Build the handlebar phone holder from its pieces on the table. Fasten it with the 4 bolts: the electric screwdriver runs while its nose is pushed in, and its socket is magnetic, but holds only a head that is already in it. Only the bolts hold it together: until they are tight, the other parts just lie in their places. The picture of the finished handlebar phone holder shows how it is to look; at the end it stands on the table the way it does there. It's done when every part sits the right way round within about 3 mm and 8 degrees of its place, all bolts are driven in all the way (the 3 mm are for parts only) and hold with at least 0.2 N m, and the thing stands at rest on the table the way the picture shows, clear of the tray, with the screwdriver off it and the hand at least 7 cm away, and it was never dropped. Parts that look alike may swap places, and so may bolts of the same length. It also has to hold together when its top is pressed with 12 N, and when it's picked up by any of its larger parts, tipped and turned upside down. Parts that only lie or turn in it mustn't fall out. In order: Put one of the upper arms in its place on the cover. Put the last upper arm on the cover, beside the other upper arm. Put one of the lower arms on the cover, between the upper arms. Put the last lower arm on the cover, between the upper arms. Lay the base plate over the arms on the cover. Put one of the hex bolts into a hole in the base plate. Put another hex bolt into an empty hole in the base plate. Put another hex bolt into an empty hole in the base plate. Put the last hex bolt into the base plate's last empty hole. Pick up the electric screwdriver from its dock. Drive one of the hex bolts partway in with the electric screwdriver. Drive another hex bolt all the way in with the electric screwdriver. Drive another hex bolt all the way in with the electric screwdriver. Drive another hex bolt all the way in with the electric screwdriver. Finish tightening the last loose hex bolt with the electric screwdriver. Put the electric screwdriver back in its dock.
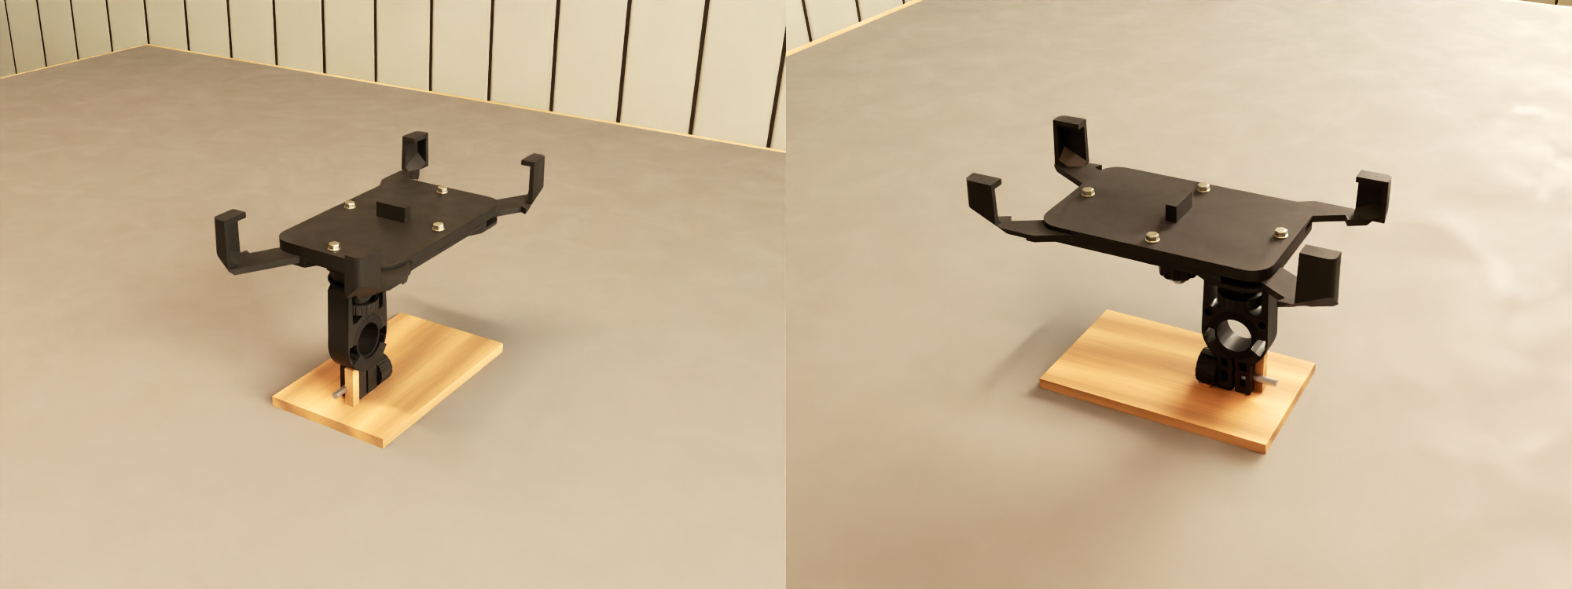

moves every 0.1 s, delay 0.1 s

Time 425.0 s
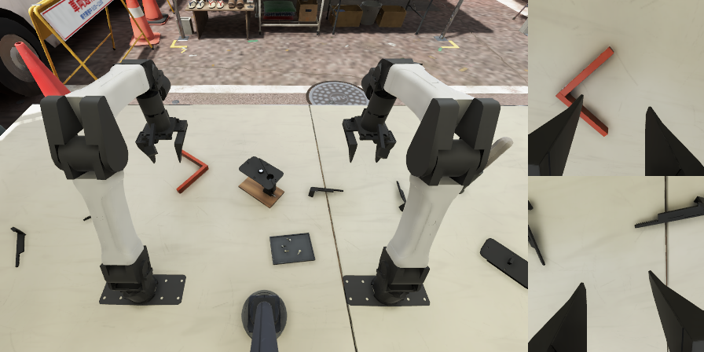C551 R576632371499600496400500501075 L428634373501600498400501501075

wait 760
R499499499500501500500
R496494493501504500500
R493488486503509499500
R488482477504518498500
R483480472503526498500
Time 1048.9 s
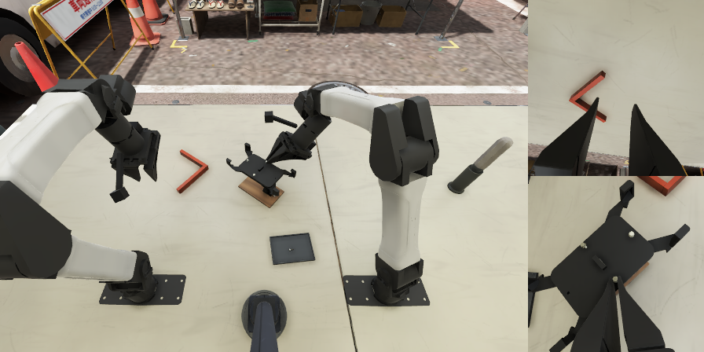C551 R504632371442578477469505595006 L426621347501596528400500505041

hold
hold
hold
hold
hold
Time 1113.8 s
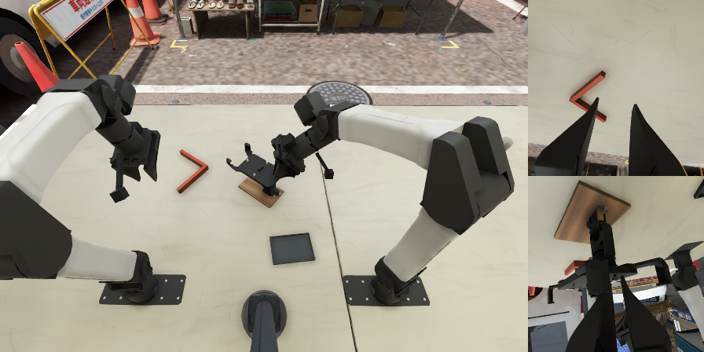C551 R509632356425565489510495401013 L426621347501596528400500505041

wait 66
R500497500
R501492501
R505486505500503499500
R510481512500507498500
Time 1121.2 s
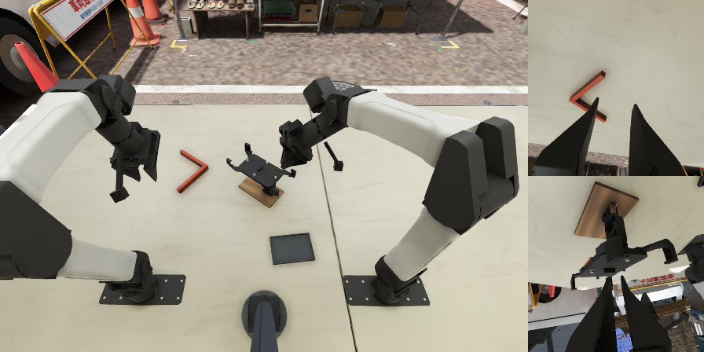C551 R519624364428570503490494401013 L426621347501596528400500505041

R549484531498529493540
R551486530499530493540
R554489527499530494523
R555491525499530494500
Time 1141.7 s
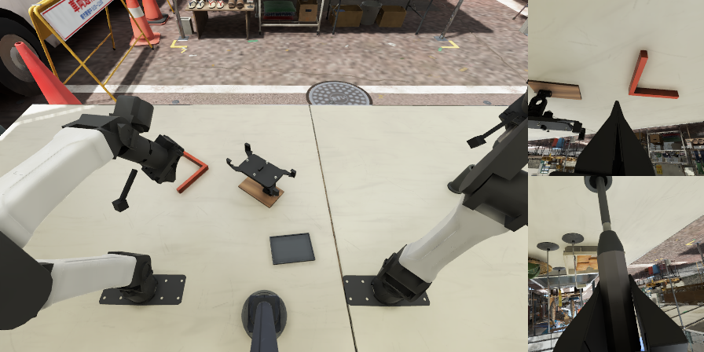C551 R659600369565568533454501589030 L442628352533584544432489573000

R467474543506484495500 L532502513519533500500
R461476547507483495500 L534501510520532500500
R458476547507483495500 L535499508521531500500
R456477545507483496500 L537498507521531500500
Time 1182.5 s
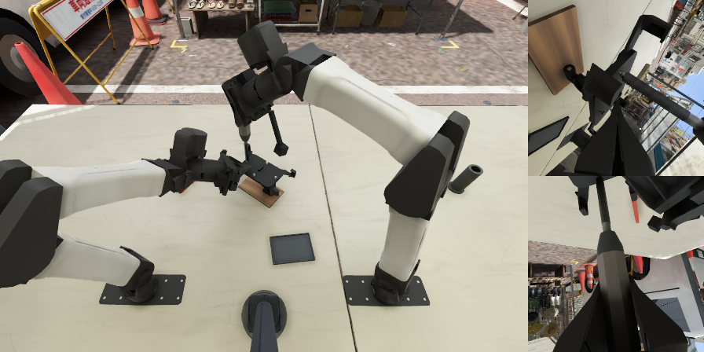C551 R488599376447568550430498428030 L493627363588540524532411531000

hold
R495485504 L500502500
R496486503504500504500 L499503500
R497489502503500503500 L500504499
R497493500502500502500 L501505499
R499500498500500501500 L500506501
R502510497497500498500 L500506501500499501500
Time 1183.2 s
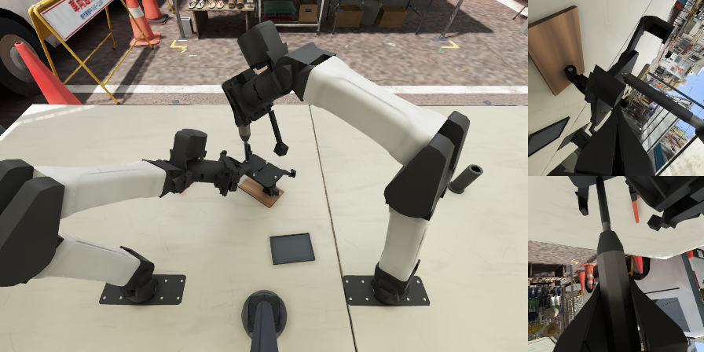C551 R488599376447568550430498428030 L493628363588540524532410531000

R504522494494500494500 L499509498498499502500
R509536489490500490500 L495517495494499504500
R514549486486500486500 L492529491490498506500
R519560480482500482500 L489541484485497509500
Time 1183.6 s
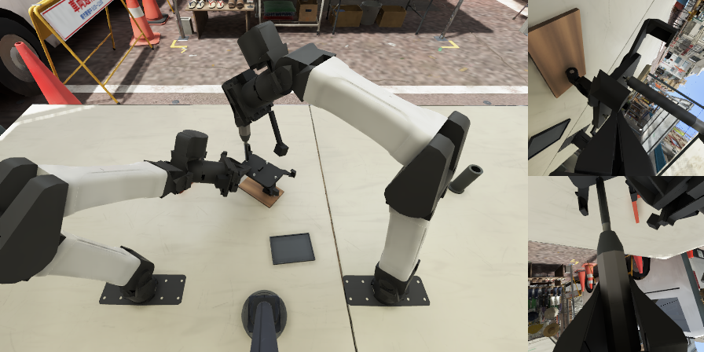C551 R488600376447569550430499428030 L493629364588541524533411531000

R524568476479500480500 L484552481481496511500
R528572472478500478500 L480560476477496513500
R529574469477500477500 L479565473475496515500
R530575470 L479566472474496515500
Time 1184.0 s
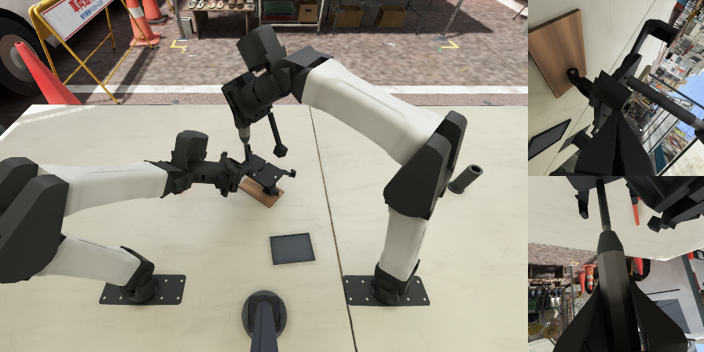C551 R488602376448570549430499428030 L493630363588541524533411532000

hold
hold
hold
R529574471 L478565473
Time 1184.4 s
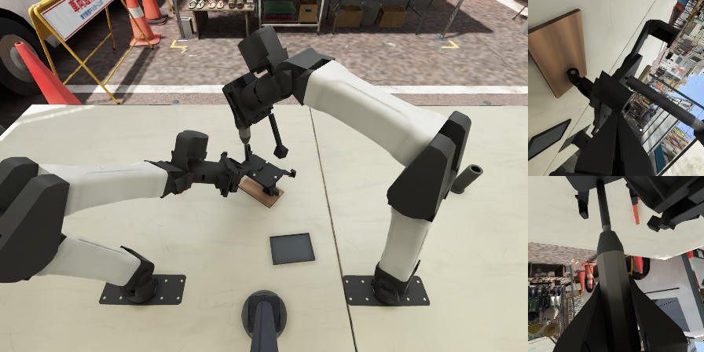C551 R488602375448569550430499428030 L493630363588541524533411532000

hold
R529574470
R527570472477500478500
R523562475480500480500
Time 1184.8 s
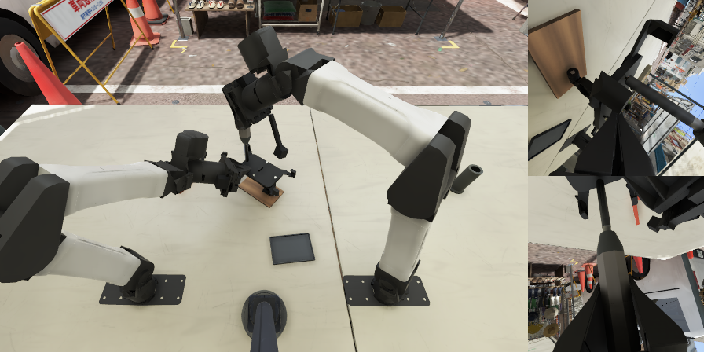C551 R489602376448569550430499428030 L493630363588541524533411532000

R519552480483500483500
R515542486486500487500
R509531489489500490500
R505521494493500494500
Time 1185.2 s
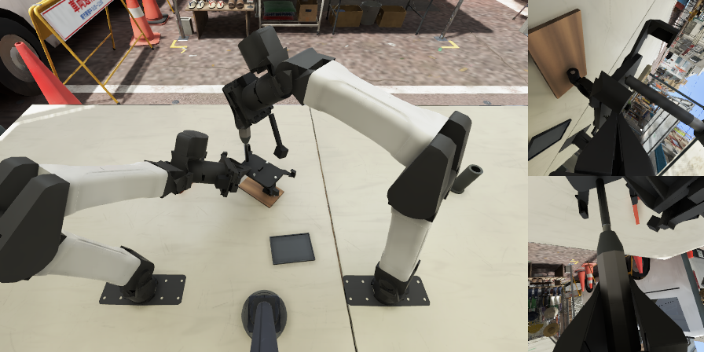C551 R488601376447568550430499428030 L493630363588541524533411532000

R501508499497500498500
R494492502502500503500
R493482505505500505500
R493481506505500505500
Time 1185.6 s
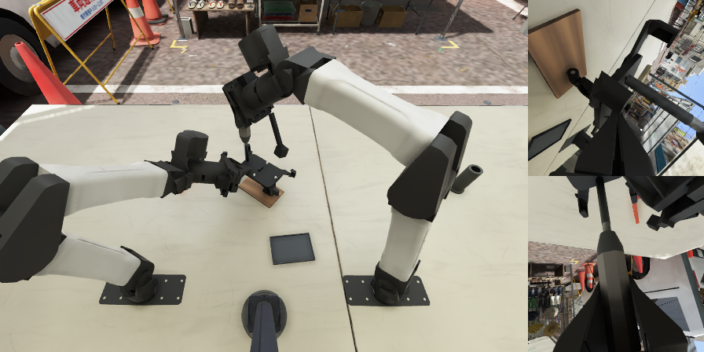C551 R488600376446568550430498428030 L493630363588541524533411532000

hold
hold
hold
hold
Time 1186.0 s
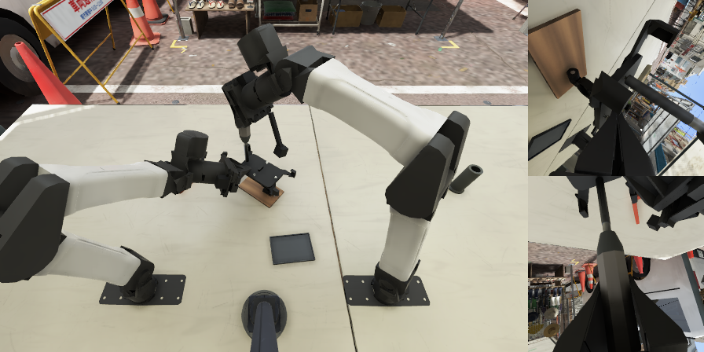C551 R488600376447568550430498428030 L493630363588541524533411532000

hold
hold
R494481506
R495480507
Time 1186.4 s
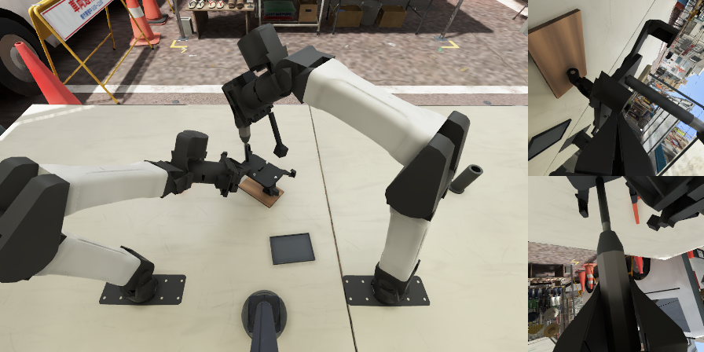C551 R488600376447568550430498428030 L493630363588541524533411532000

R495480506506499506500
R496479506
R496479506506498506500
R495478506
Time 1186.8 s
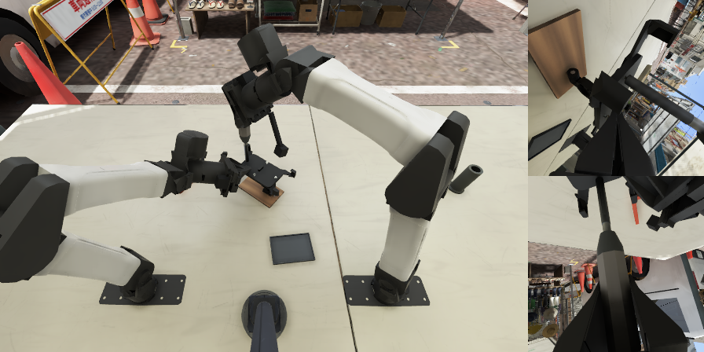C551 R488600376446568550431498428030 L493630363588541524533411532000

R495477506506498506500
R496475506
R496472506
R495468505
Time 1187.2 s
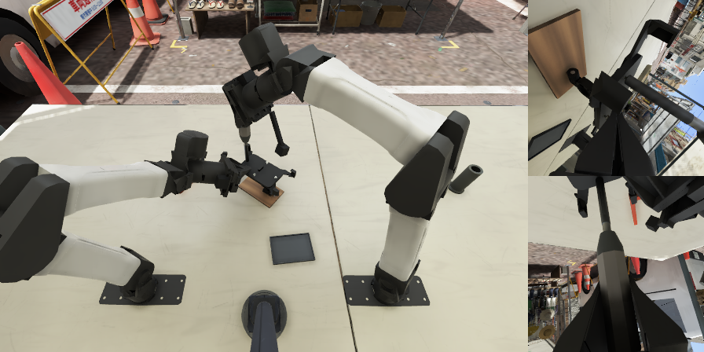C551 R488600376445568548432497427030 L493630363588541524533411532000

R496464505507499506500
R498460505
R497457504
R497460504
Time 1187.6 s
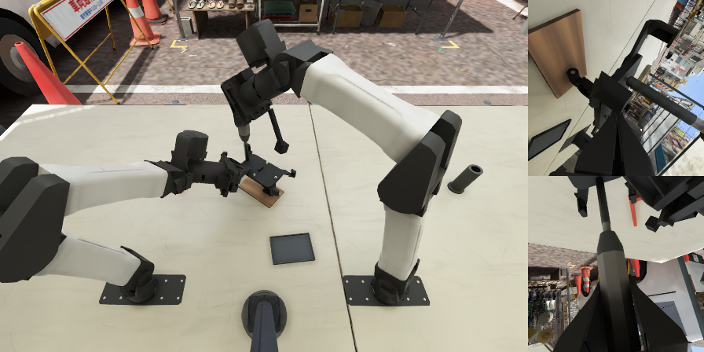C551 R488599377446570547432497426030 L493630363588541524533411532000

R496468505
hold
hold
hold
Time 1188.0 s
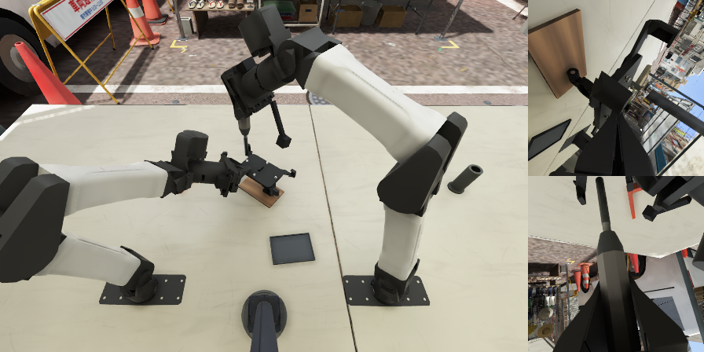C551 R488594376445568548433498426030 L493630363588541524533411532000

hold
hold
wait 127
L480561475476495514500
L482556478478496513500
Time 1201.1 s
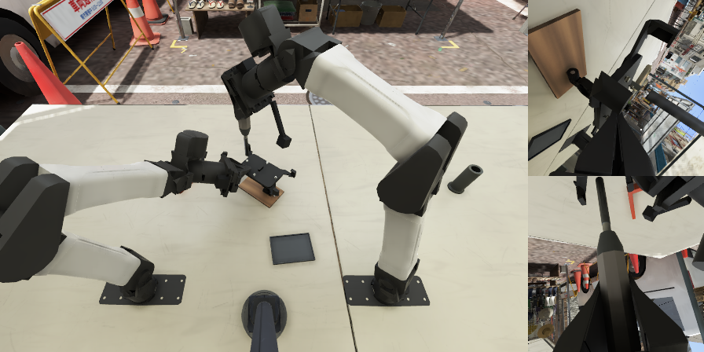C551 R488594376445568548433498426030 L493630363588541524533411532000

R496481506 L484546483482496510500
L489535487487497508500
R495481505 L493521493491498505500
R495479505506500506500 L495508499496498502500
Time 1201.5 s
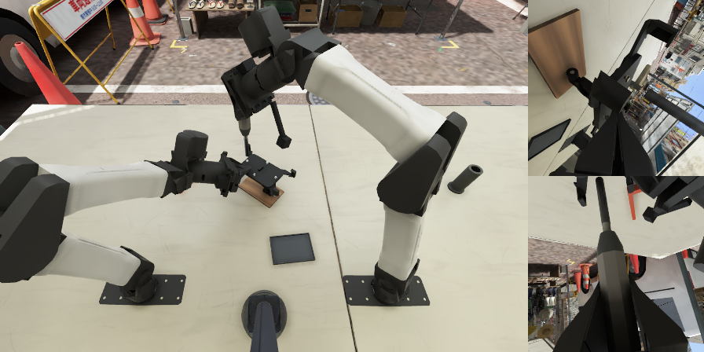C551 R488594376445568548433498426030 L493629364588540524532411531000

L496497499499499501500
L493488499500499500500
L488480500
L485473502499499499500
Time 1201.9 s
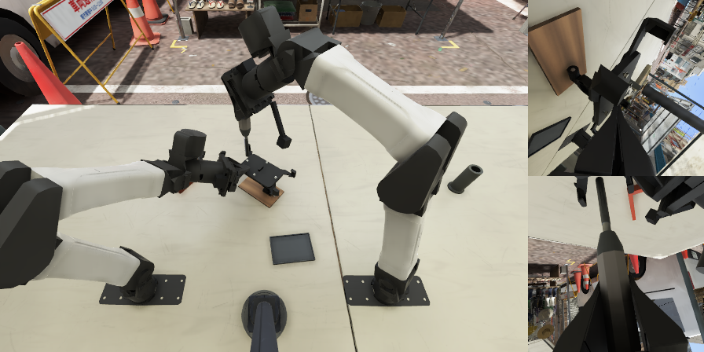C551 R488594376445568548432498426030 L491626363588541525532411532000

R495478502 L479475508493498500500
R494477496507500507500 L473482515485495500500
R498478489 L468488522476492499500
R502477481508500507500 L468491525470490498500
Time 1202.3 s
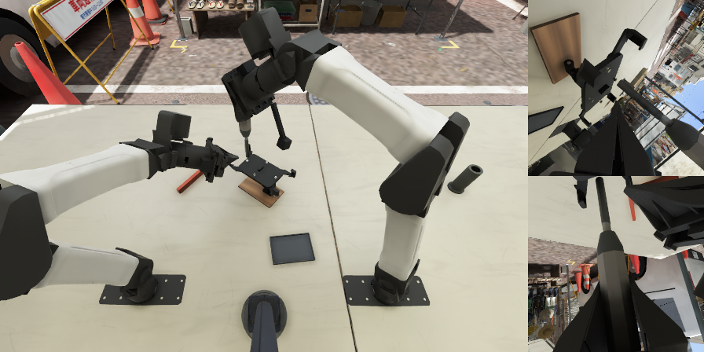C551 R488594374445568548432498426030 L483619367587544523531416544000

R507477477 L471493525466488499500
R512477477 L475495522465486499500
R519479482 L480497518464485500500
R526480488507502507500 L485499515464485500500
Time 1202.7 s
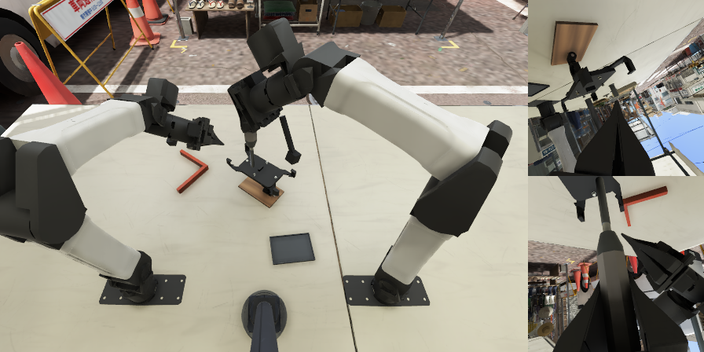C551 R495594364445567549433498426030 L472617377584552516517448583000

R527482493507503506500 L490499512465485501500
R527482499507505506500 L494500509465485501500
R521483503507505506500 L500501505466484502500
R514484505507504506500 L507504502466484503500
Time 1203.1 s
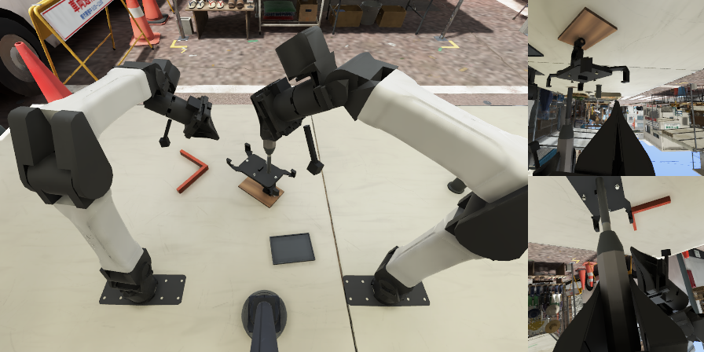C551 R507595360447567552429499430030 L470616381581558506500490600000

R506484506 L511505499466484504500
R500484507 L518506497466484504500
R496483507 L526506494467483505500
R494482507 L534508491468484505500
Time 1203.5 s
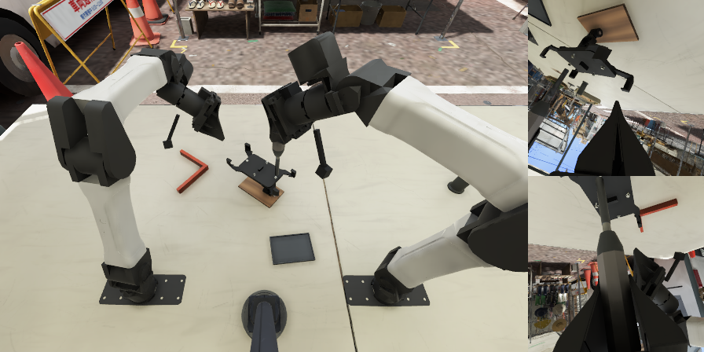C551 R509597360448567553428499431030 L475618380578562498480528594000

R495481507 L541509488472485505500
L545512487476487505500
L541513487483491504500
L532515491490495502500
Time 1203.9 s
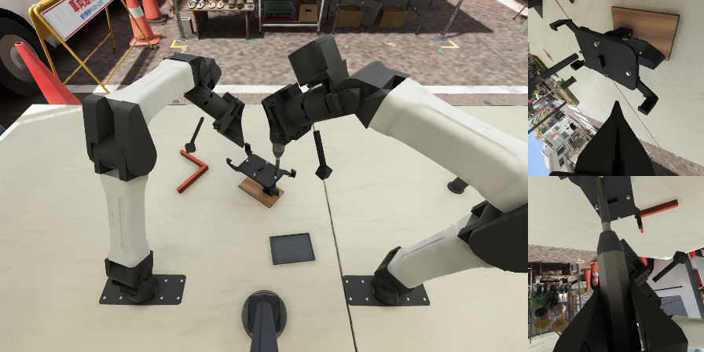C551 R509598359448567553428499431030 L490621376575565489462556574000

L521517494495497501500
L513518496
L507517498
L505512498
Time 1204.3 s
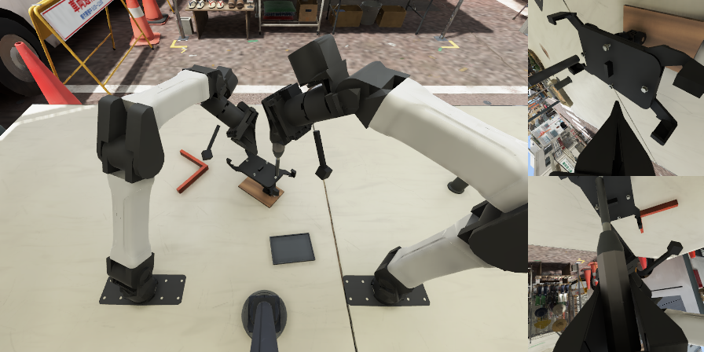C551 R509598359449568553428499431030 L498627374575565488459560569000

hold
hold
hold
hold
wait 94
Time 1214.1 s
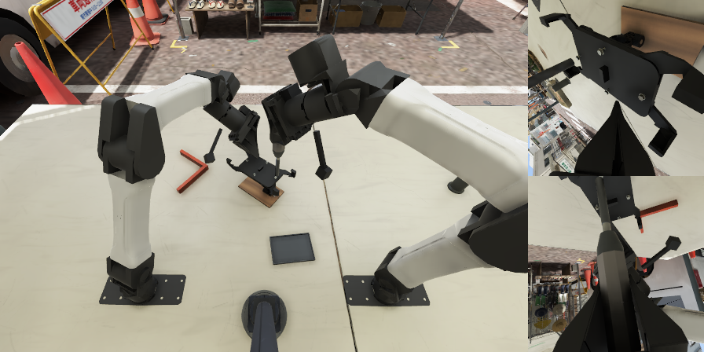C551 R509598359448568553428499431030 L498629373575565488459560568000

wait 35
R494480507
R493483508506500506500
R493487509504500506500
R492489508504500506500
R492488507
R492486505
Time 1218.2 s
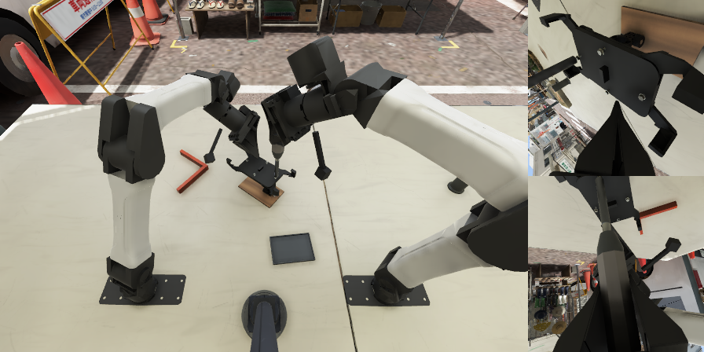C551 R509599359448568552428498431030 L498629373575565488459560568000

R493484503
R492485504505499505500
R491485507
R493485509
